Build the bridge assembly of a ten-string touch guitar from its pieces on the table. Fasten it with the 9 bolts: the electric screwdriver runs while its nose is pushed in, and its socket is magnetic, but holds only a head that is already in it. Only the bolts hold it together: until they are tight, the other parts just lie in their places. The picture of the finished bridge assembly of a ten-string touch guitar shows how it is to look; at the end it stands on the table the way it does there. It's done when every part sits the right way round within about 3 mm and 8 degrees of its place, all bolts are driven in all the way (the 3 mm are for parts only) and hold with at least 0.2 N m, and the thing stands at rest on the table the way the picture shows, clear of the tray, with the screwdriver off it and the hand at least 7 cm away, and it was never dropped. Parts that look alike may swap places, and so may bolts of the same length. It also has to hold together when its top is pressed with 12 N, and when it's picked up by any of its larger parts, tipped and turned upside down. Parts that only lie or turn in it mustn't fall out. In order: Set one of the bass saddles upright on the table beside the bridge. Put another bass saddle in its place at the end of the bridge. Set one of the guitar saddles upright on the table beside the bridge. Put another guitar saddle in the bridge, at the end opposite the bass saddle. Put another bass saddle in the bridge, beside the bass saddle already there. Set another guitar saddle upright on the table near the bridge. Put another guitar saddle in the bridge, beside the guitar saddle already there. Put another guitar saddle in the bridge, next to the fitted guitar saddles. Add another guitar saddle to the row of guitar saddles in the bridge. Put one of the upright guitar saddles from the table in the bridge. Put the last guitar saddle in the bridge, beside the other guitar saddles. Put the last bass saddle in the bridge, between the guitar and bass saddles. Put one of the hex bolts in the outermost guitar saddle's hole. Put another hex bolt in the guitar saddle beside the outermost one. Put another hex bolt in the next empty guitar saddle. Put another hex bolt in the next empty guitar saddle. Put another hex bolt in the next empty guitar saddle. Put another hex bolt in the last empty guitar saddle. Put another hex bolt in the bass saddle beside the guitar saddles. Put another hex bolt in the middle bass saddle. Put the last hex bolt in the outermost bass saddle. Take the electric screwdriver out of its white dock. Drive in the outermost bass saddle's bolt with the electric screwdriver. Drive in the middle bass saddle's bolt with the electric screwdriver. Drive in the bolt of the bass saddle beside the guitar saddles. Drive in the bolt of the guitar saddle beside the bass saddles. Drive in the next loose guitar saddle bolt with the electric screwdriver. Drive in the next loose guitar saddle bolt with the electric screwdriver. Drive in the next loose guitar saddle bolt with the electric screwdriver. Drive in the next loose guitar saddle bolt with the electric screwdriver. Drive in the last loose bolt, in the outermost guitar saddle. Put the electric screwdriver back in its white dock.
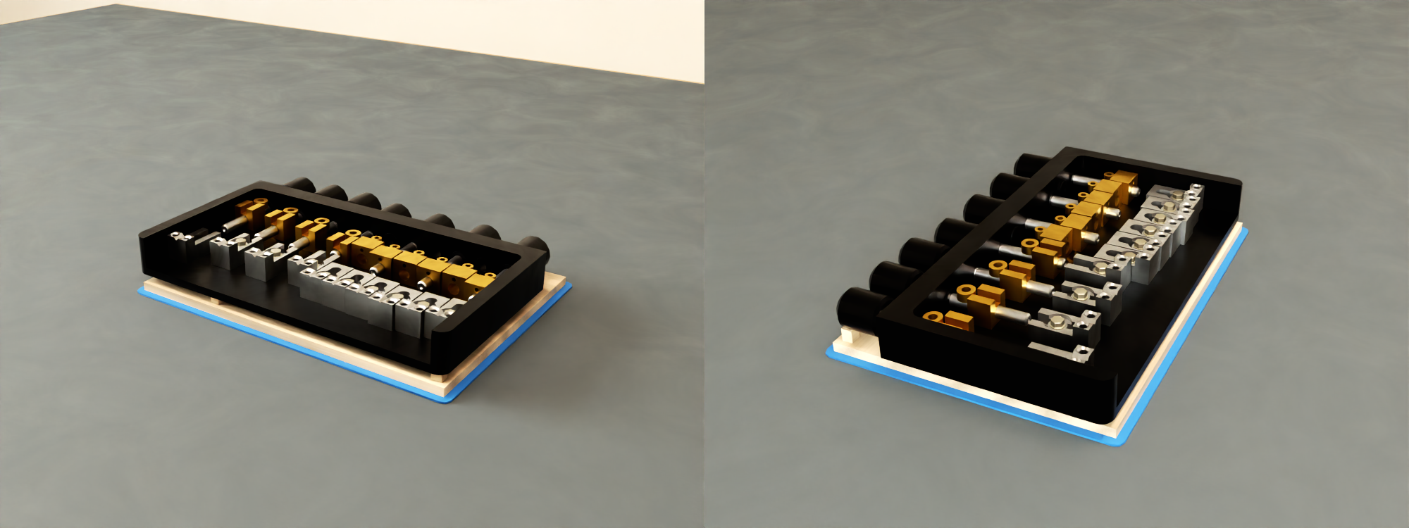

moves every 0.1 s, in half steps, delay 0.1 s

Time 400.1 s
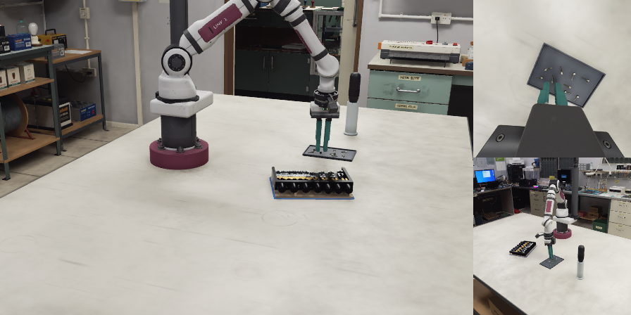C520 R567631635500600509600500500011

R499518502
R500512500500502500500
hold
hold
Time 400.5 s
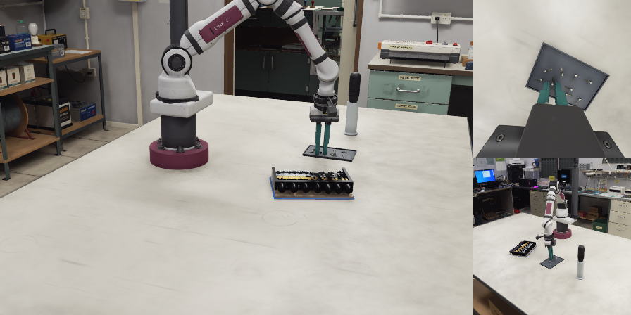C520 R567634635500600509600500499011

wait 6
R500500500500500500489
hold
hold
hold
hold
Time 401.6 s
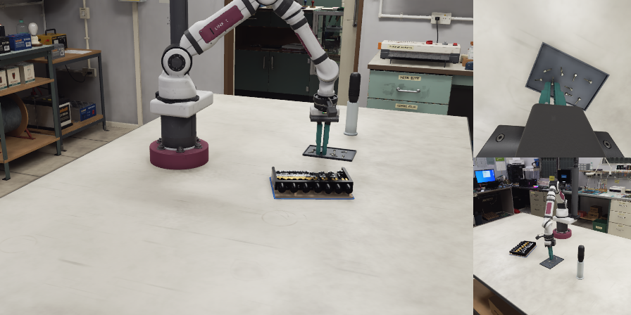C520 R567634635500600509600500499006

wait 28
R500498500
R500484500
R500466500500504500500
R499450489504520499500
R498440479509538498500
